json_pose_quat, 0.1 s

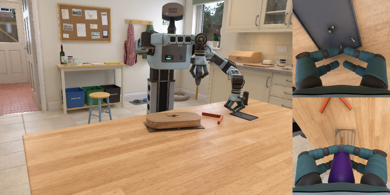R 531 -40 1014, 1 -1 -100, 100 -9 1, 6, tips 19 -10 108, 19 12 108, -19 14 109, -19 -13 108. L 447 308 764, 2 0 -100, -10 -99 0, 8, tips 19 12 109, 19 -12 109, -19 -12 109, -19 12 109. Base. Camera 1640 -727 1228, -92 31 -25, 32 95 2
{"right": {"position": [0.531, -0.040, 1.014], "rotation": [0.007, 0.737, 0.676, 0.003], "gripper": 0.006, "thumb": [0.019, -0.010, 0.108], "index": [0.019, 0.012, 0.108], "middle": [-0.019, 0.014, 0.109], "ring": [-0.019, -0.013, 0.108]}, "left": {"position": [0.447, 0.308, 0.764], "rotation": [0.001, 0.999, -0.050, 0.011], "gripper": 0.008, "thumb": [0.019, 0.012, 0.109], "index": [0.019, -0.012, 0.109], "middle": [-0.019, -0.012, 0.109], "ring": [-0.019, 0.012, 0.109]}, "base": [0.000, 0.000, 0.000]}

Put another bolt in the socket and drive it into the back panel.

{"right": {"position": [0.531, -0.040, 1.015], "gripper": 0.000, "thumb": [0.019, -0.001, 0.100], "index": [0.019, -0.003, 0.095], "middle": [-0.019, -0.002, 0.095], "ring": [-0.019, 0.003, 0.095]}, "left": {"position": [0.447, 0.308, 0.752], "rotation": [0.001, 0.999, -0.050, 0.012], "ring": [-0.019, 0.011, 0.109]}}
